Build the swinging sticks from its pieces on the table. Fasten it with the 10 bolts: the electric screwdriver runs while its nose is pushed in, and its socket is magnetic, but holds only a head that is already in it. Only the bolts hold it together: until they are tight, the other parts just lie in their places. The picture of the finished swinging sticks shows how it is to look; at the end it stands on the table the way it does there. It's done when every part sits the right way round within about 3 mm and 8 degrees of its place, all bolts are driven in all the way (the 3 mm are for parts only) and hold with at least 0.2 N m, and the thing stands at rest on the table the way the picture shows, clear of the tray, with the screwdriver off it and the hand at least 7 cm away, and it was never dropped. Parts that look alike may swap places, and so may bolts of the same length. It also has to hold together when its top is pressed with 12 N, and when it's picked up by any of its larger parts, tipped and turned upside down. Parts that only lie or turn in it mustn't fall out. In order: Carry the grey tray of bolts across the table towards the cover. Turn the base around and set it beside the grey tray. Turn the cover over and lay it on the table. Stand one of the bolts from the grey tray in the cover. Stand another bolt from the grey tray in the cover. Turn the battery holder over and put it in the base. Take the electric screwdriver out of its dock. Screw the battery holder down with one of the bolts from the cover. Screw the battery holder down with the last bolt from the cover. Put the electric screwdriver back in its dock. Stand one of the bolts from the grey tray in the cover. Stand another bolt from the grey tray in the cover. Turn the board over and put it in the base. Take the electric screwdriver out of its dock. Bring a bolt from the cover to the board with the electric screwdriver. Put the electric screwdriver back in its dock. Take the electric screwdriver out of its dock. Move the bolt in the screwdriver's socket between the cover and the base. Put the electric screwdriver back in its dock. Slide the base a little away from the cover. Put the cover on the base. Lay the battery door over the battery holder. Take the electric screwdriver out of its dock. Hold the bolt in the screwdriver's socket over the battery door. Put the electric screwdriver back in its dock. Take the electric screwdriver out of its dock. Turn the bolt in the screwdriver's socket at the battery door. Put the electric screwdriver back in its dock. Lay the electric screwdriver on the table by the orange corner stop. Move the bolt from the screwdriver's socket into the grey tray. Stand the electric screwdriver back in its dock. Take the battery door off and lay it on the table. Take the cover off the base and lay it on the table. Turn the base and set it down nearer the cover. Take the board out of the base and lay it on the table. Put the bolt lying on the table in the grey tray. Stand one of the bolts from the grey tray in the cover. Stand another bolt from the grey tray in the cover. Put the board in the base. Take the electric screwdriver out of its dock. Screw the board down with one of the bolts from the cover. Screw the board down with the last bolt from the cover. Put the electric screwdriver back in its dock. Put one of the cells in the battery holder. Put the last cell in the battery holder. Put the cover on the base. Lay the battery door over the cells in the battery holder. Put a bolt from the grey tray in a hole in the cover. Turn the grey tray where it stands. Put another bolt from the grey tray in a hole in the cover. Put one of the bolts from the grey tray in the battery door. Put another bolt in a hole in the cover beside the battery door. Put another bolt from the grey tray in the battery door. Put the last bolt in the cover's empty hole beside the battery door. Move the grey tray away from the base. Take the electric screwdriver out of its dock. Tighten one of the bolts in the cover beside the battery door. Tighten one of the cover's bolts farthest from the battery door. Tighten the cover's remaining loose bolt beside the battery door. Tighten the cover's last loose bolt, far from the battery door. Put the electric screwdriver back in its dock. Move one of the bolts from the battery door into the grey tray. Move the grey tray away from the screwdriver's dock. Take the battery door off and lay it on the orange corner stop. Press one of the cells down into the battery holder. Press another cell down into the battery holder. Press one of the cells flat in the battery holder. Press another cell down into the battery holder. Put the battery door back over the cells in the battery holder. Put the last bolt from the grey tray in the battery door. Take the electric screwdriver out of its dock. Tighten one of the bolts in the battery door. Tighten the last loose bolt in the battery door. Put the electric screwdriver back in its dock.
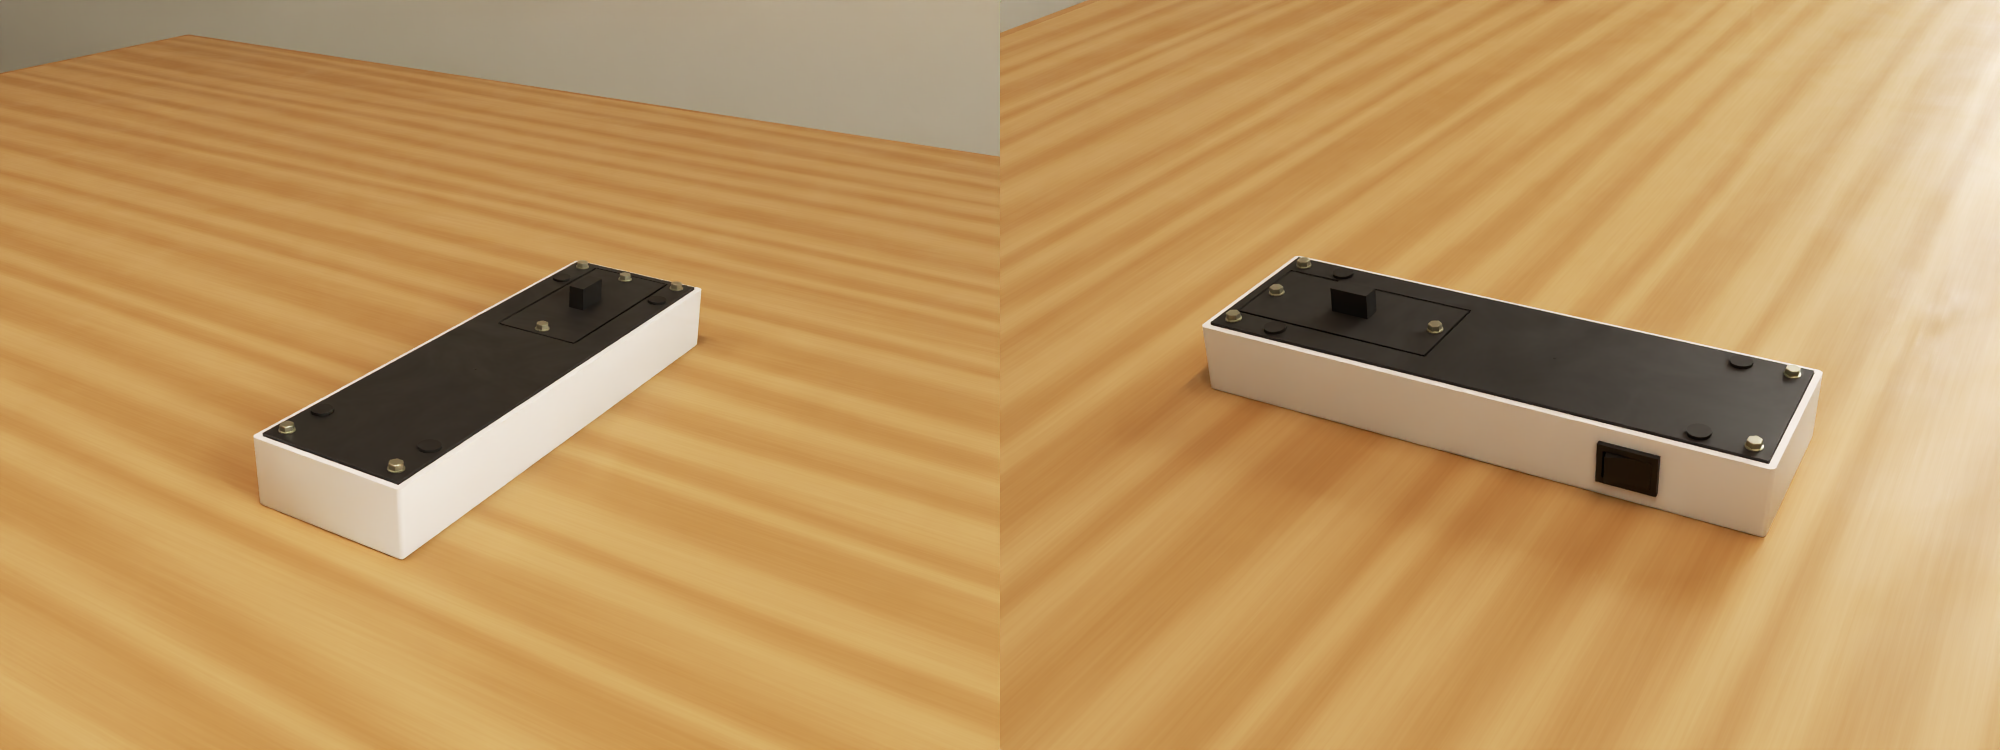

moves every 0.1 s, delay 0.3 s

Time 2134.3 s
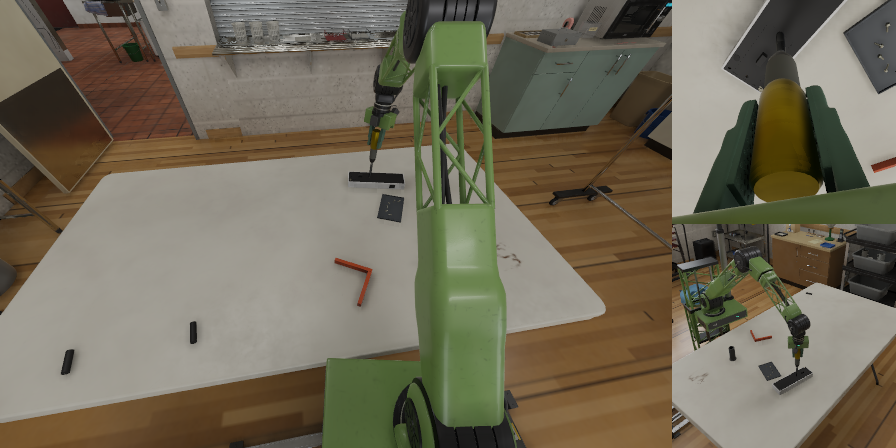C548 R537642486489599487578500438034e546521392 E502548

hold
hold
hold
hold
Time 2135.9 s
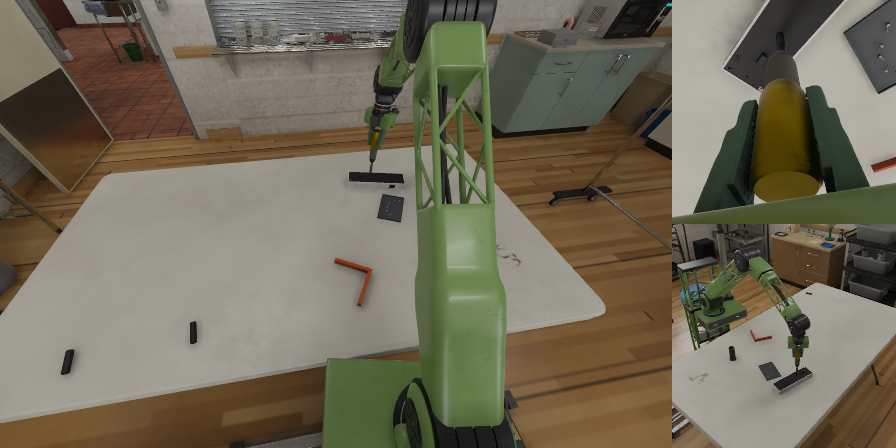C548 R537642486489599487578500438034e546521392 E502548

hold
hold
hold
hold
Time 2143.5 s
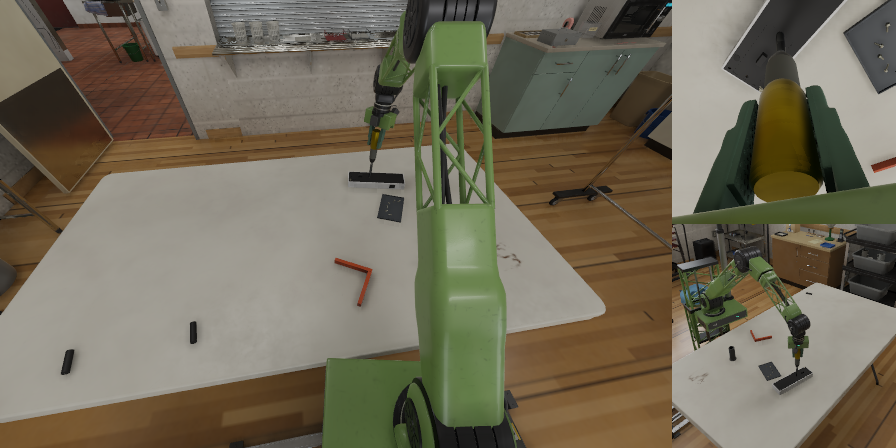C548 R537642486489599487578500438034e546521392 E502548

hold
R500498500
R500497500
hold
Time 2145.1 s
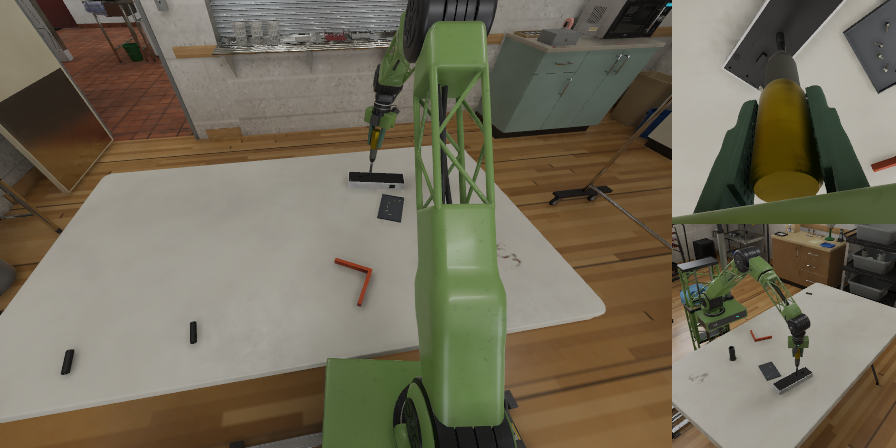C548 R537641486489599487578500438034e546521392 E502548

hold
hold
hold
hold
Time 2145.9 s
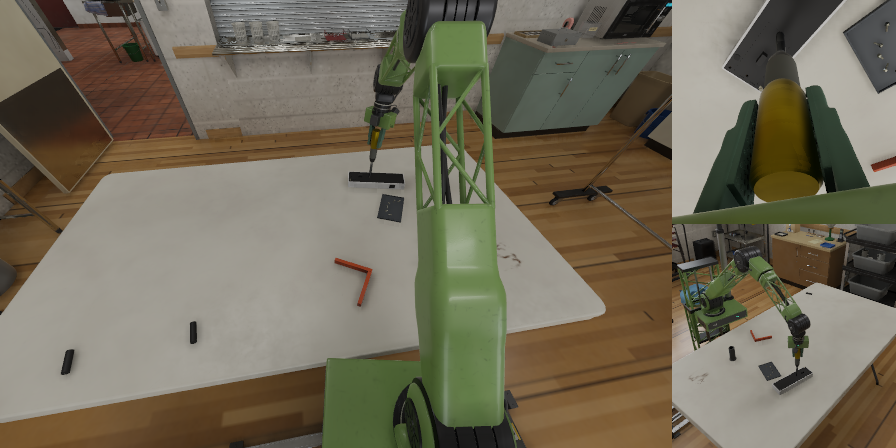C548 R537641486489599487578500438034e546521392 E502548

hold
hold
hold
hold
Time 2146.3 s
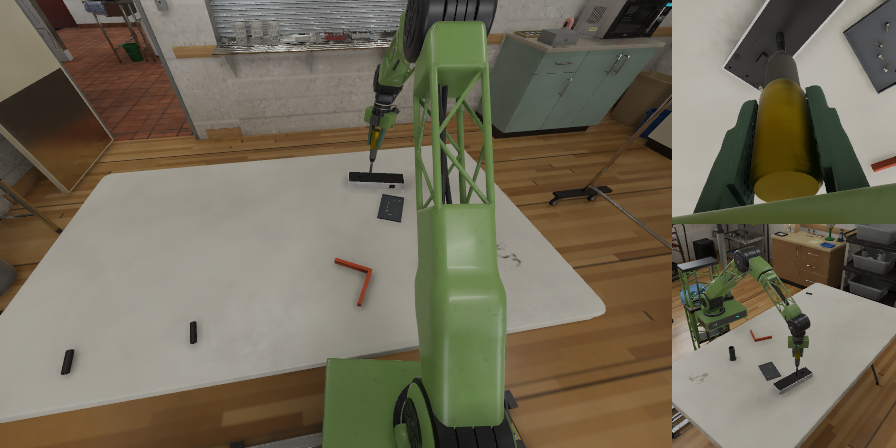C548 R537641486489599487578500438034e546521392 E502548

hold
hold
hold
hold
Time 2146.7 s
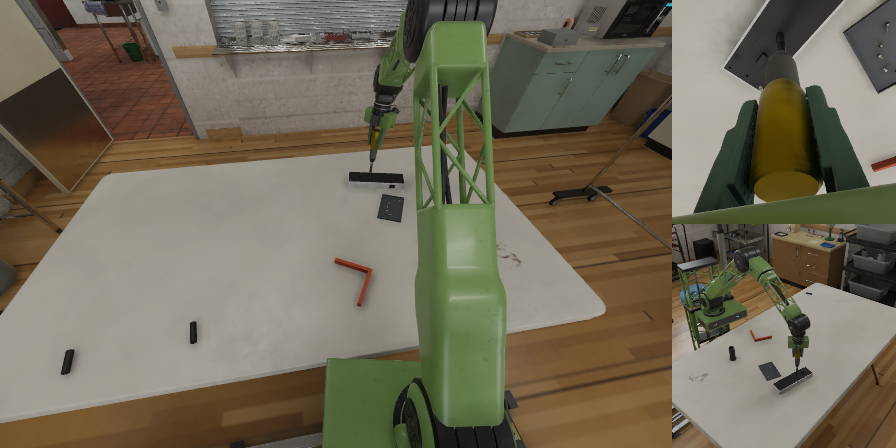C548 R537641486489599487578500438034e546521392 E502548

hold
hold
hold
hold
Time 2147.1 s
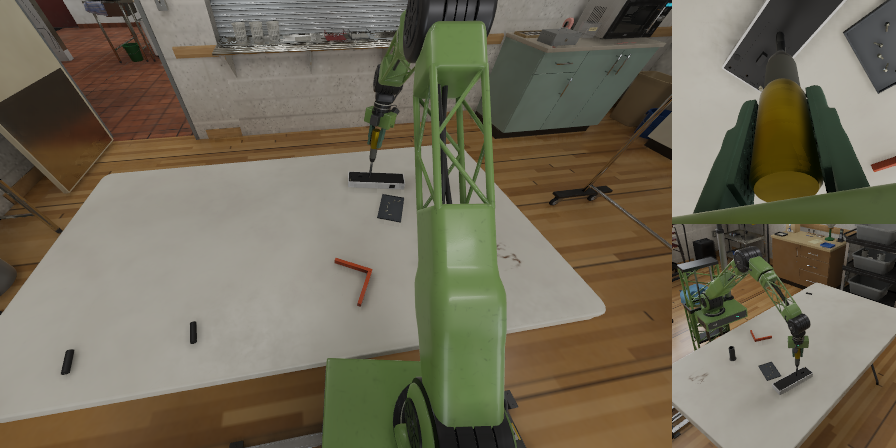C548 R537641486489599487578500438034e546521392 E502548

hold
hold
hold
hold
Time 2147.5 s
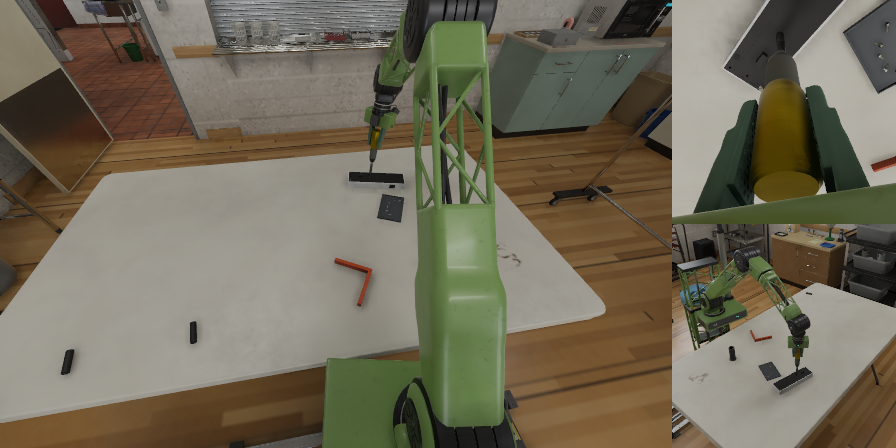C548 R537641486489599487578500438034e546521392 E502548

hold
hold
hold
hold
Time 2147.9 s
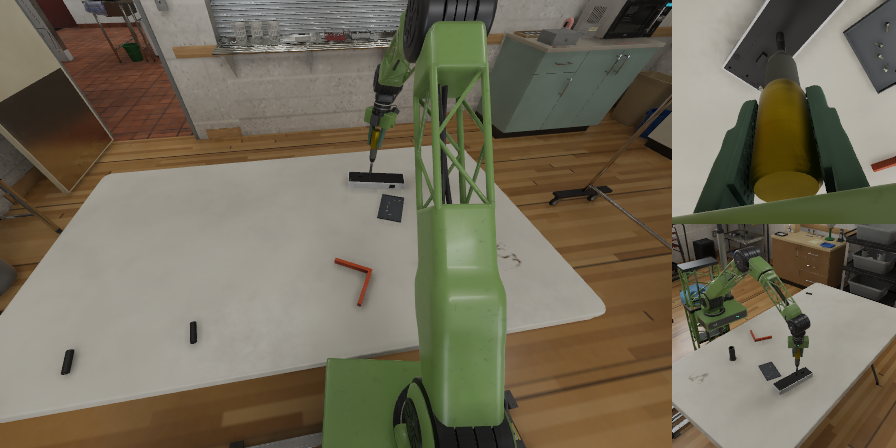C548 R537641486489599487578500438034e546521392 E502548

hold
hold
hold
hold
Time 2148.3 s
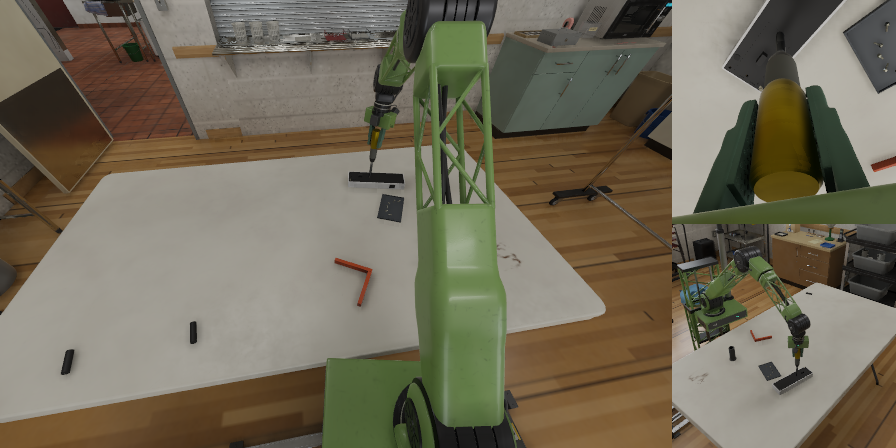C548 R537641486489599487578500438034e546521392 E502548

hold
hold
hold
hold
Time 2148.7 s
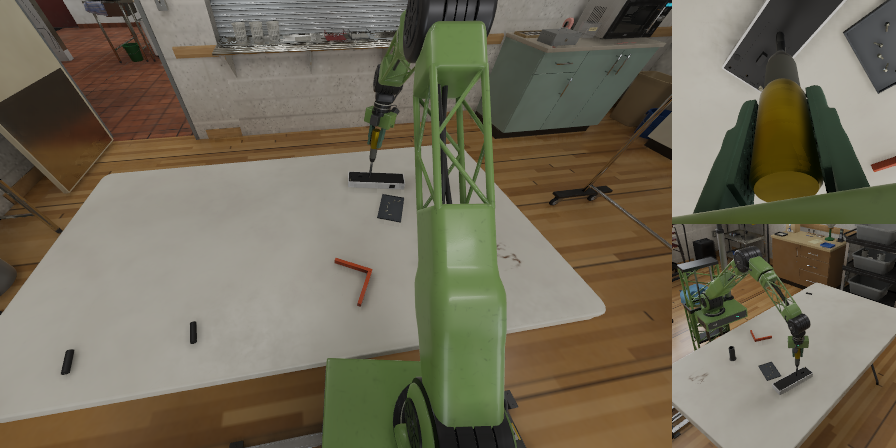C548 R537641486489599487578500438034e546521392 E502548

hold
hold
hold
hold
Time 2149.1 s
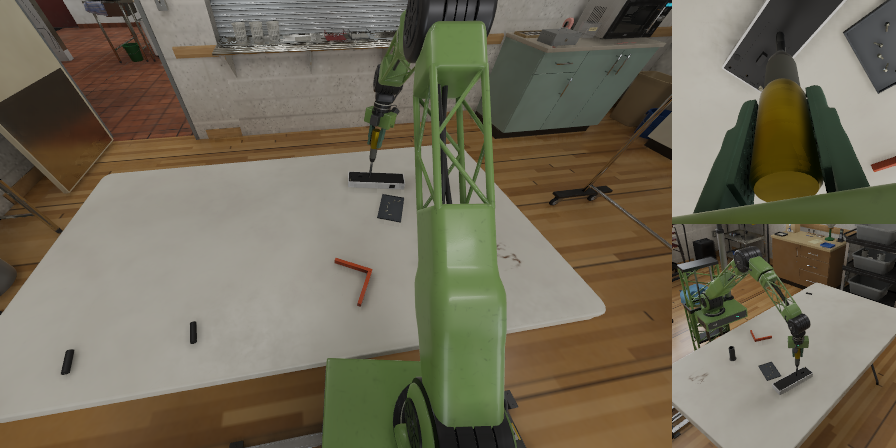C548 R537641486489599487578500438034e546521392 E502548

hold
hold
hold
hold
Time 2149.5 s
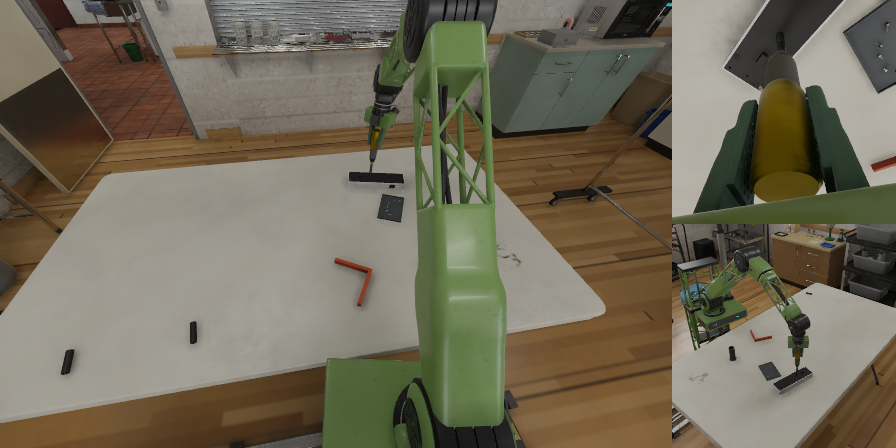C548 R537641486489599487578500438034e546521392 E502548

R499499498501500500500
R498499496503500499500
R500498495504501500500
R505498494505501503500
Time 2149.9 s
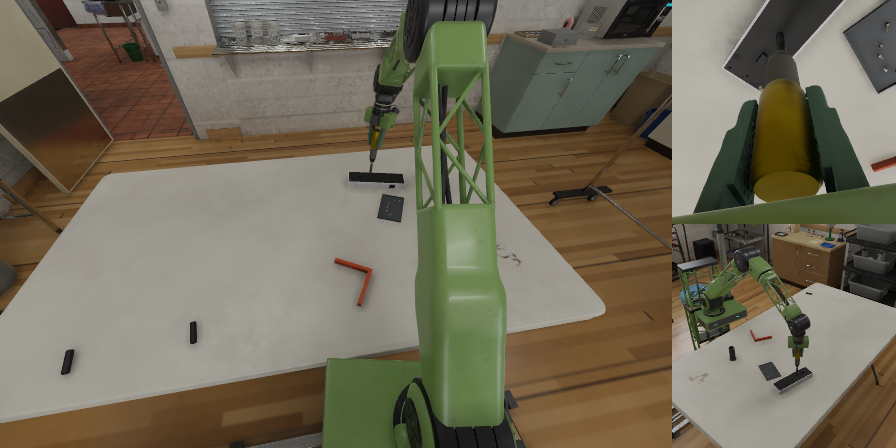C548 R537641485489599487578500438034e546521392 E502548

R509500494505500506500
R509501493506500507500
R509501493505500507500
R508499493505500506500
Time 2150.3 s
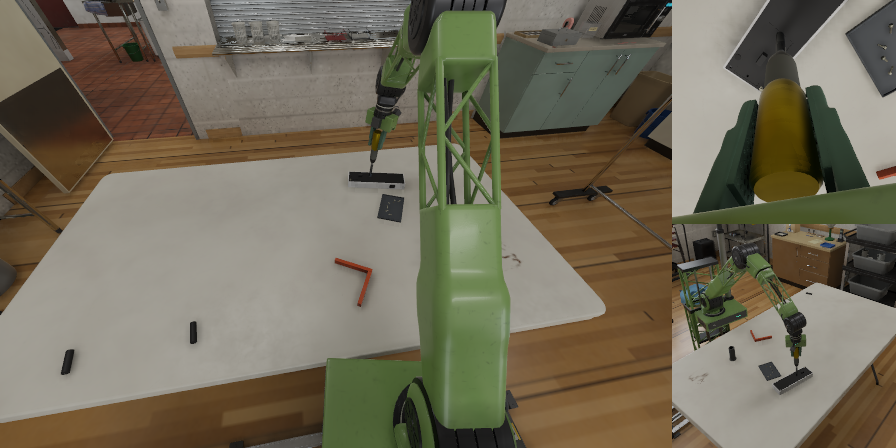C548 R538641483487599494577507437034e547517389 E502548

R507501495504500505500
R506500496503500504500
R504500497502500502500
hold
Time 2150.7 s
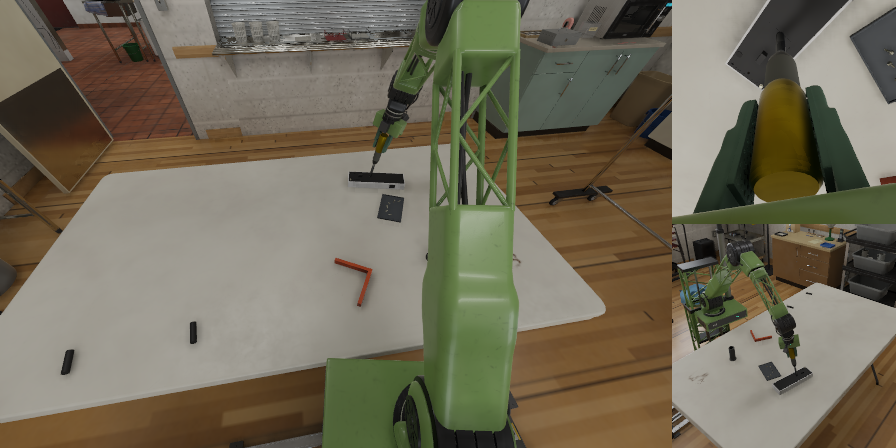C548 R542642480477597502576519438034e553513385 E502548

hold
hold
hold
hold
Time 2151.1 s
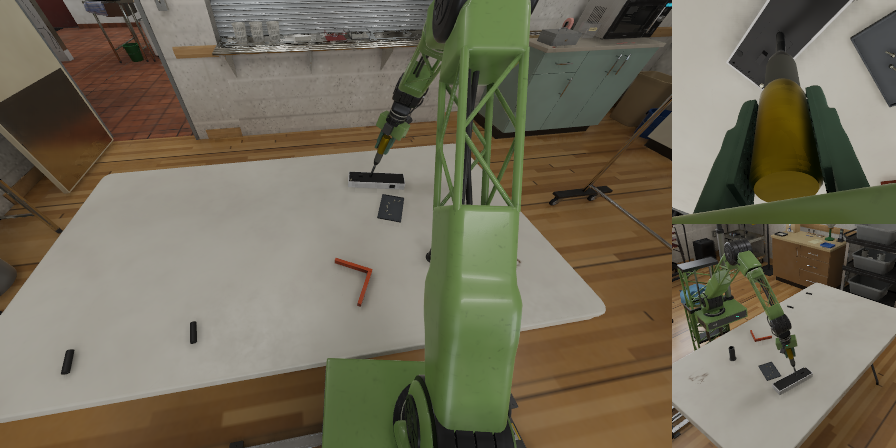C548 R543642480474596504576523439034e555511383 E502548

hold
hold
hold
hold
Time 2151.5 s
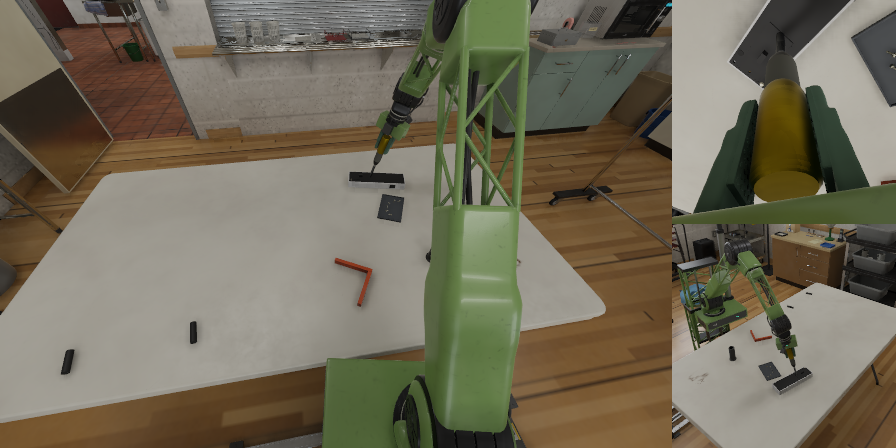C548 R543642480474596504575523439034e555511383 E502548

hold
hold
hold
hold
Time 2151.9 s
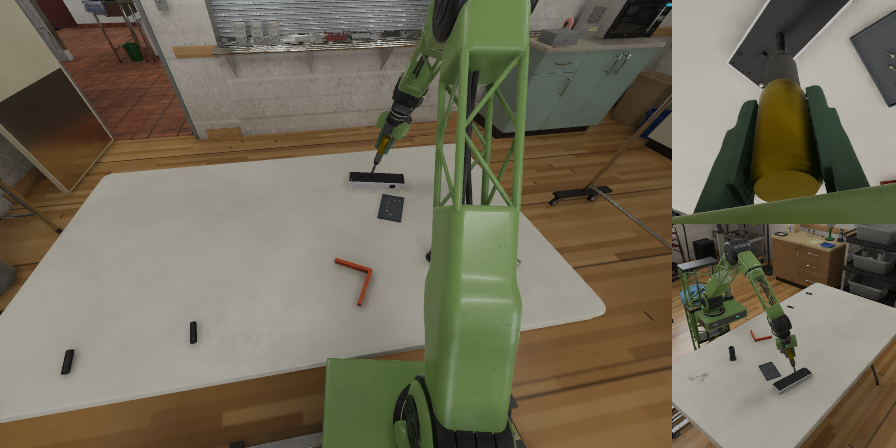C548 R543642480474597504576523439034e555511383 E502548

hold
hold
hold
hold
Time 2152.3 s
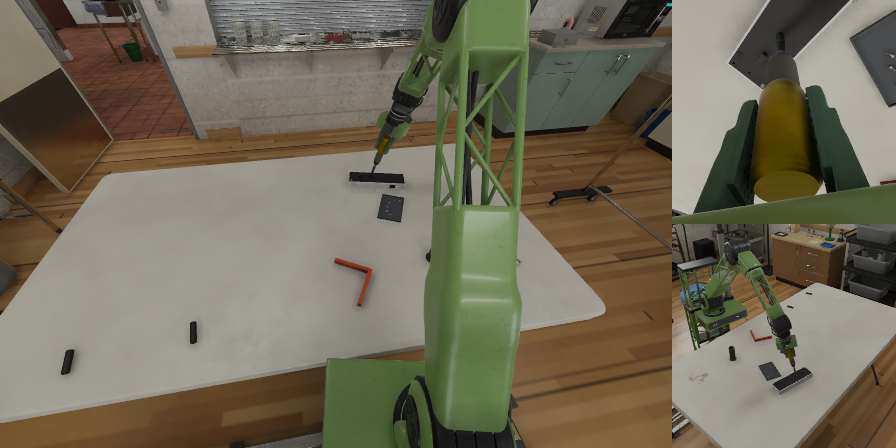C548 R543642480474597504576523439034e555511383 E502548

hold
hold
hold
hold
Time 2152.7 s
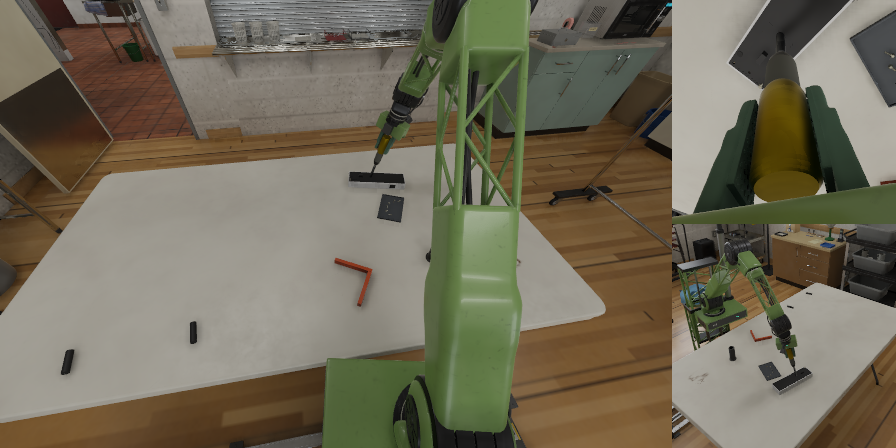C548 R543642480474596504576523439034e555511383 E502548

hold
hold
R500498500
R499498500
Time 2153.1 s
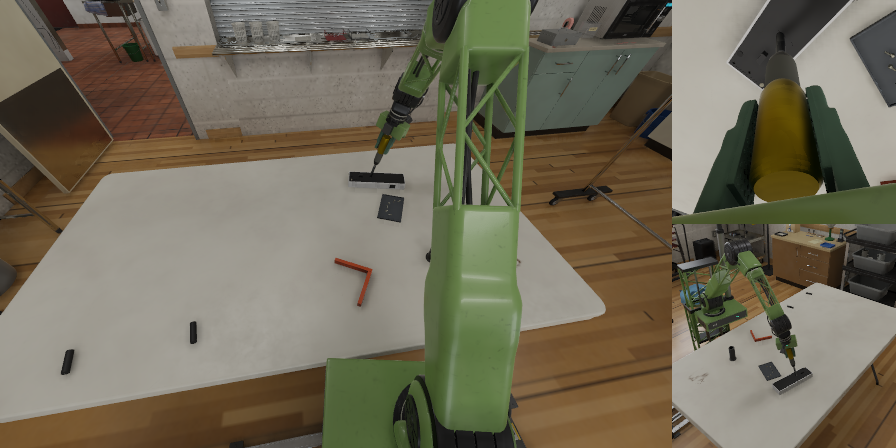C548 R543642480474597504576523439034e555511383 E502548

R498498499
hold
hold
R500499500500500501500
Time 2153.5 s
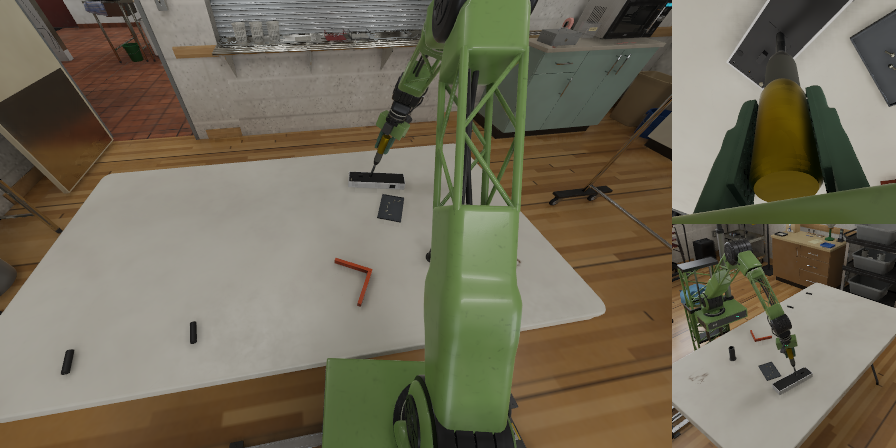C548 R543642479474597504576523439034e555511383 E502548

hold
hold
hold
hold
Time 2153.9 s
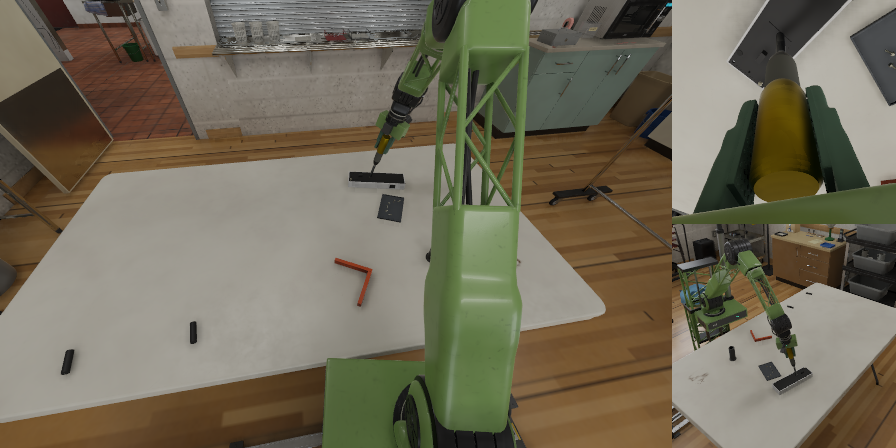C548 R543642479474596504575523439034e554511383 E502548

hold
hold
hold
hold
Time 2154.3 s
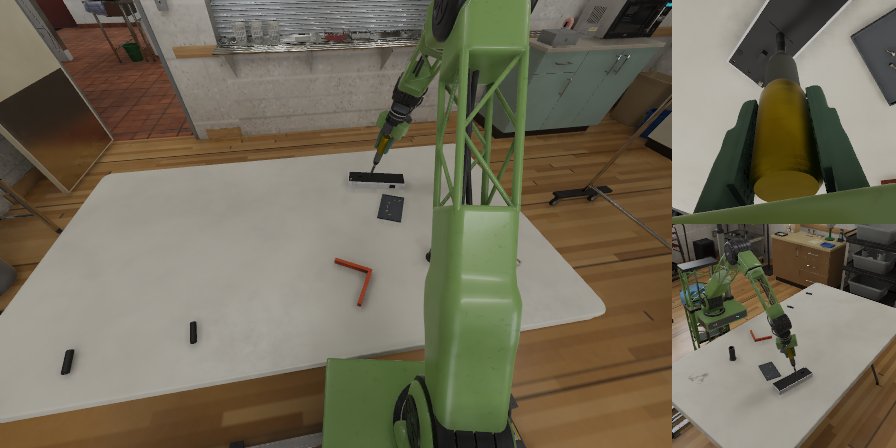C548 R543642479474596504575523439034e555511383 E502548

hold
hold
hold
hold
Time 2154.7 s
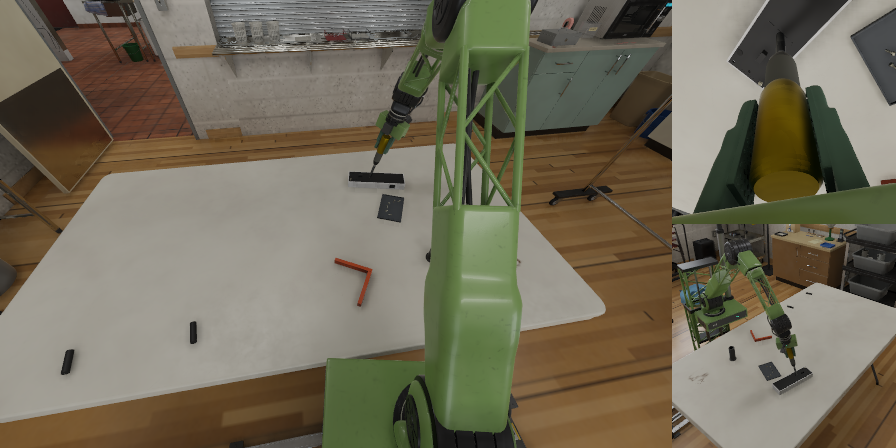C548 R543642479474596504575523439034e555511383 E502548

hold
hold
hold
hold
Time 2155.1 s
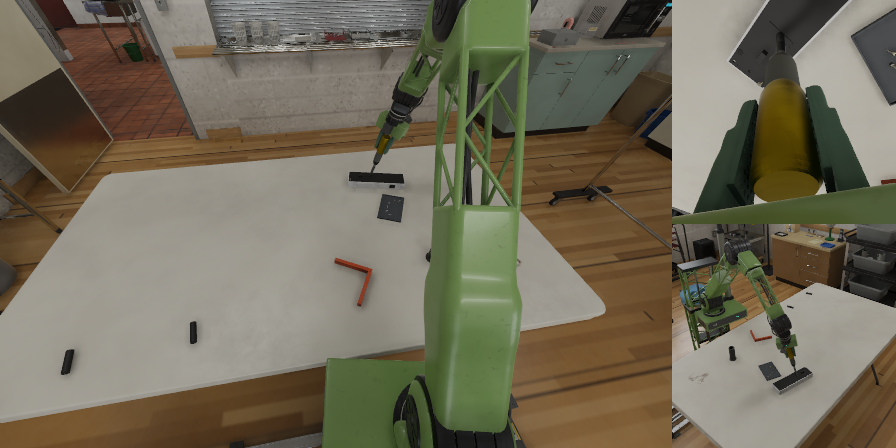C548 R543642479474596504575523439034e555511383 E502548

hold
hold
hold
hold
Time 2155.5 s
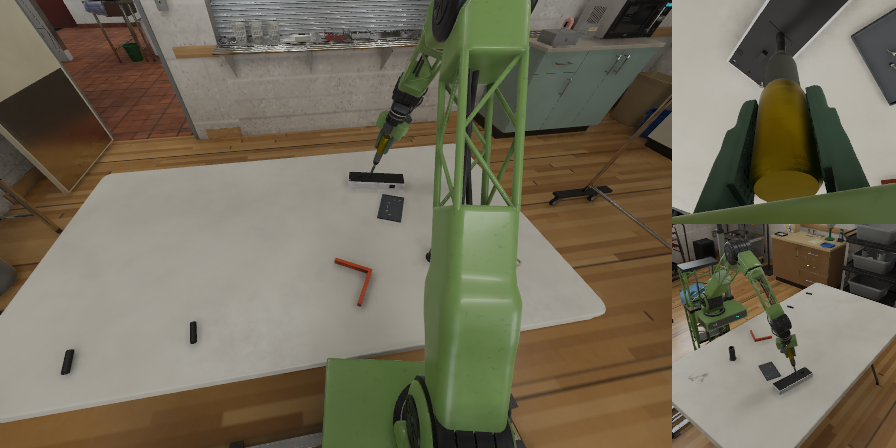C548 R543642479474596504575523439034e555511383 E502548

hold
hold
hold
hold
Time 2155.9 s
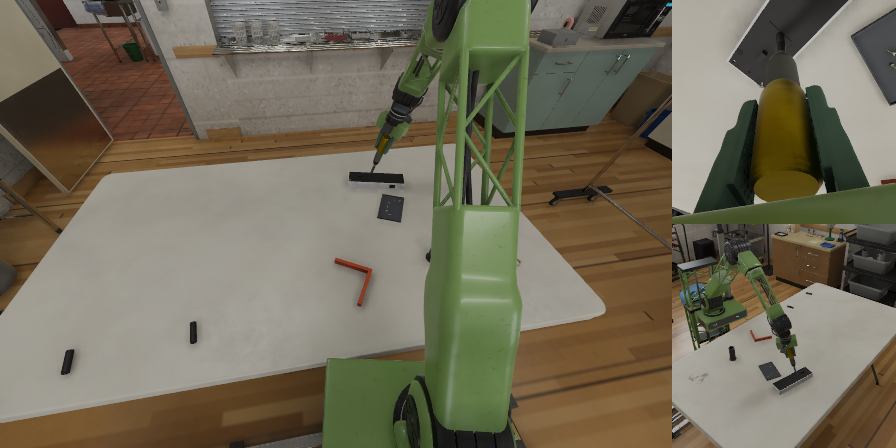C548 R543642479474596504575523439034e555511383 E502548

hold
hold
hold
hold
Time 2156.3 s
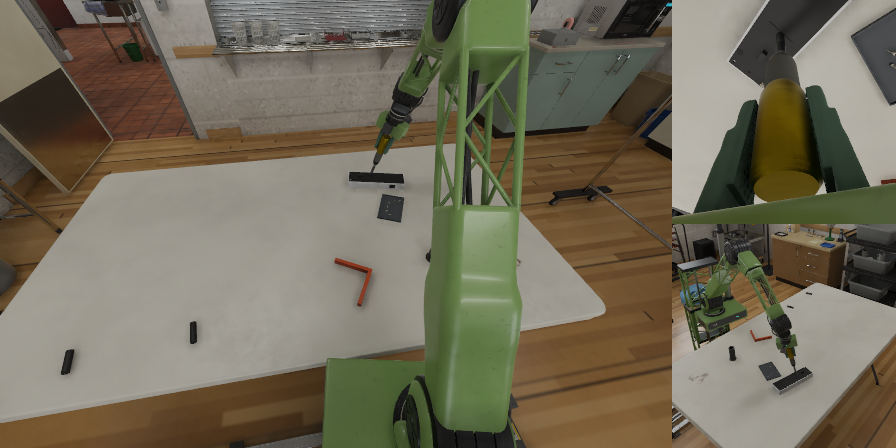C548 R543642479474596504575523439034e555511383 E502548

hold
hold
hold
hold
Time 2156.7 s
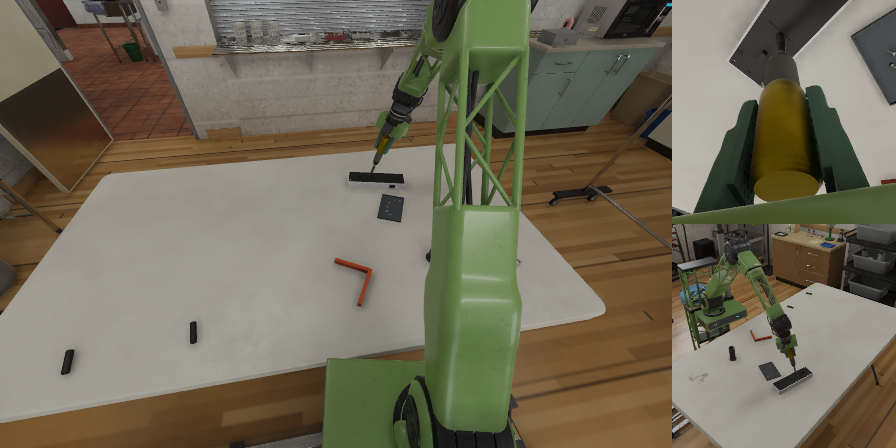C548 R543642479474596504575523439034e555511383 E502548

hold
hold
hold
hold
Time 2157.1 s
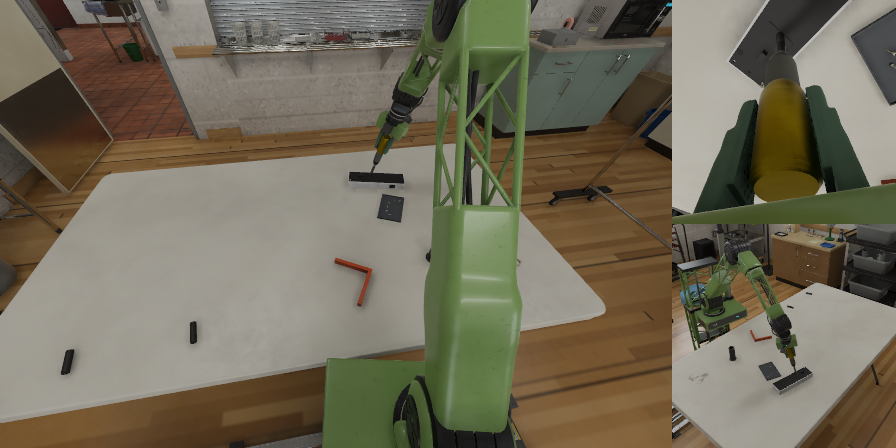C548 R543642479474596504575523439034e555511383 E502548

hold
hold
hold
hold
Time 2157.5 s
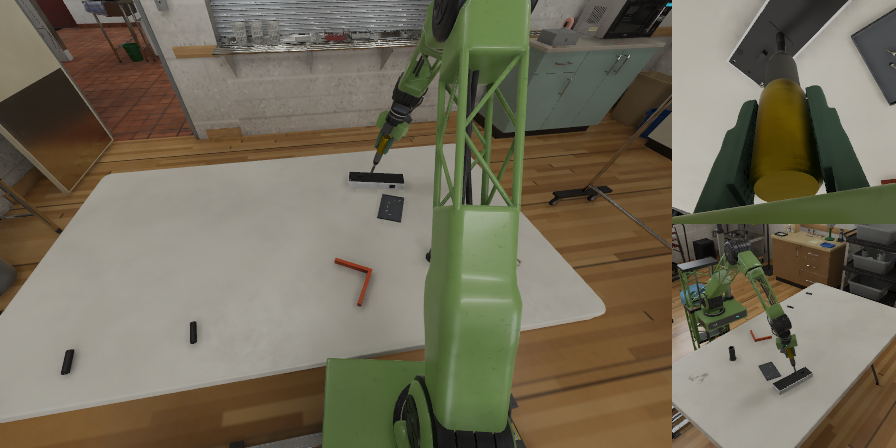C548 R543642479474596504575523439034e555511383 E502548

hold
hold
hold
hold
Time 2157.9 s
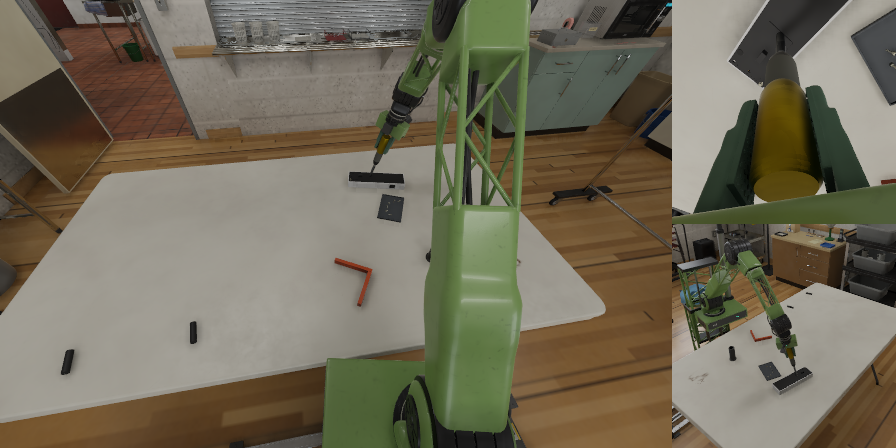C548 R543642479474596504575523439034e555511383 E502548

hold
hold
hold
hold
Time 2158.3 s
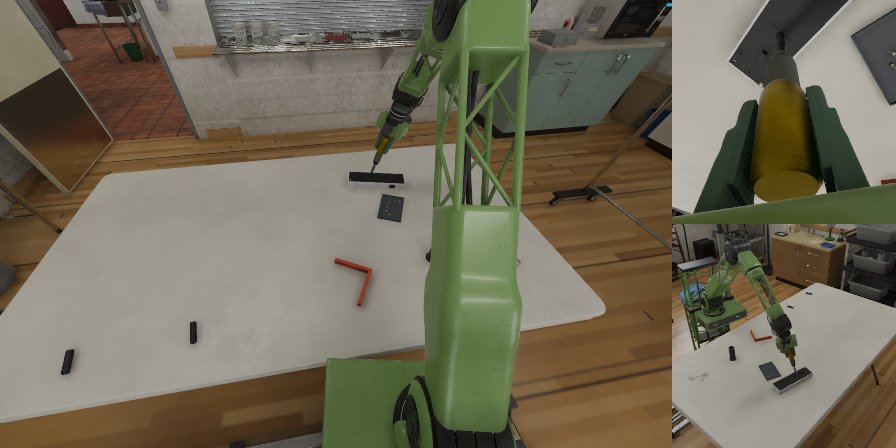C548 R543642479474596504575523439034e555511383 E502548

hold
hold
hold
hold
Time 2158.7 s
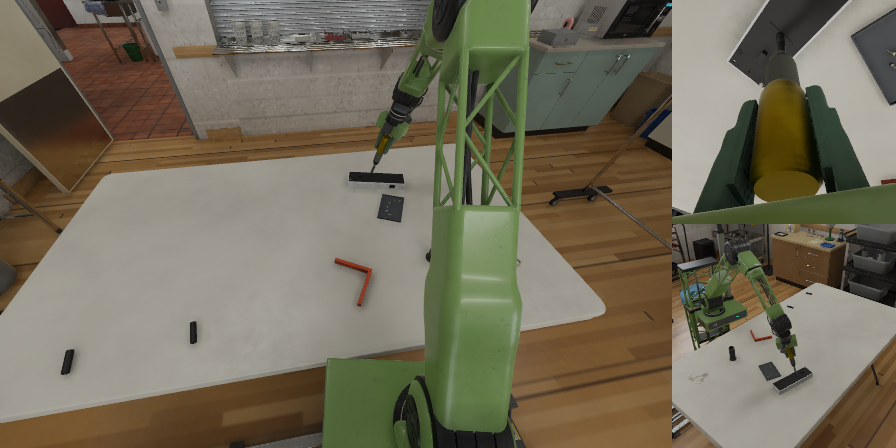C548 R543642479474596504575523439034e555511383 E502548

hold
hold
hold
hold
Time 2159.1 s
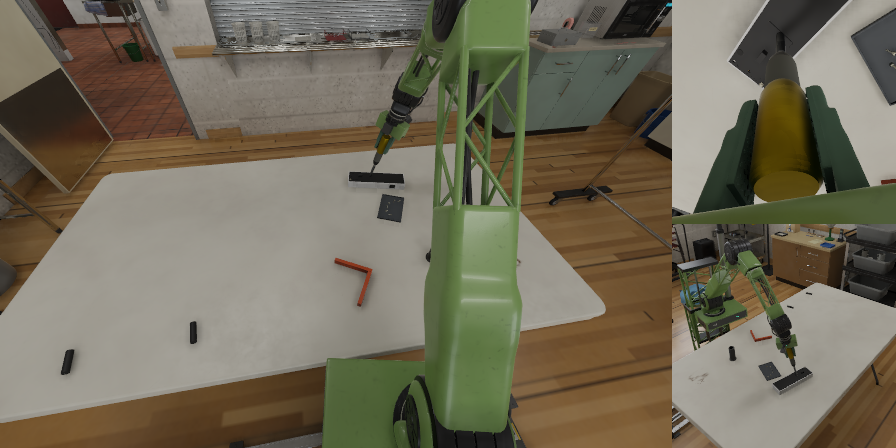C548 R543642479474596504575523439034e555511383 E502548

hold
hold
R500500500
hold
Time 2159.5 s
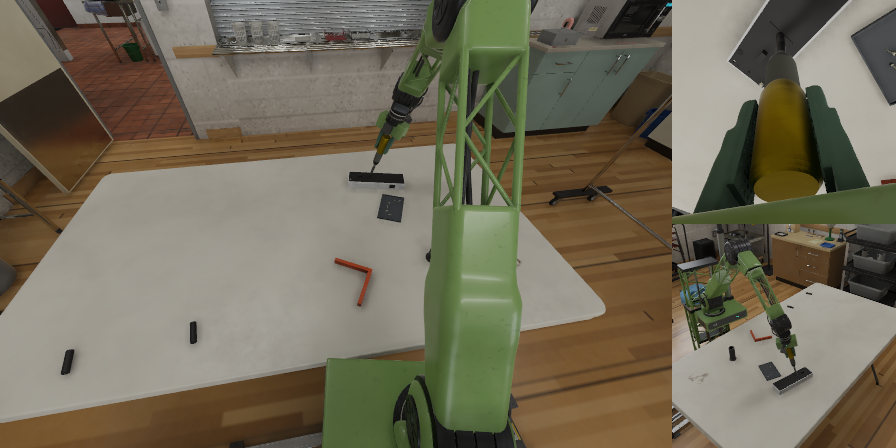C548 R543642479474596504575523439034e555511383 E502548

R500501500
R500501500
hold
hold
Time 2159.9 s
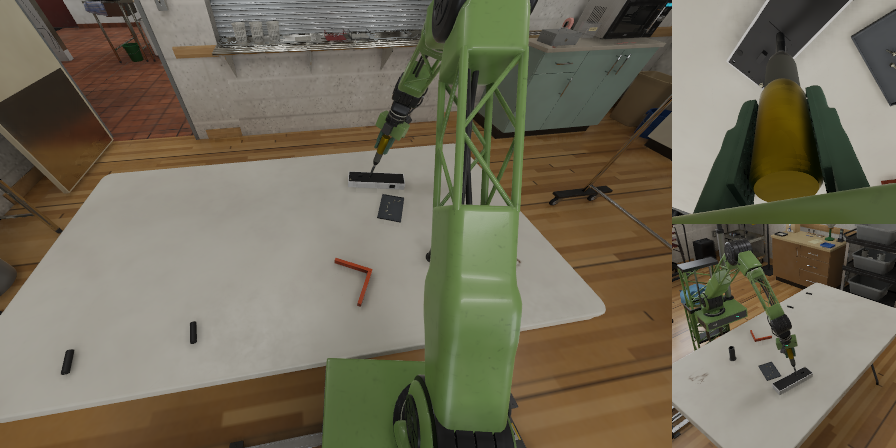C548 R543642479474596504575523439034e555511383 E502548

hold
hold
hold
hold
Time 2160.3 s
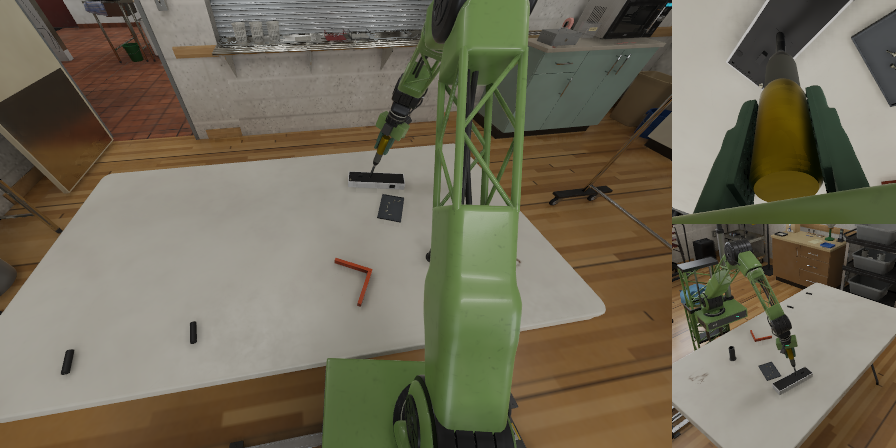C548 R543643480474596504575524439034e555512383 E502548

hold
hold
hold
hold
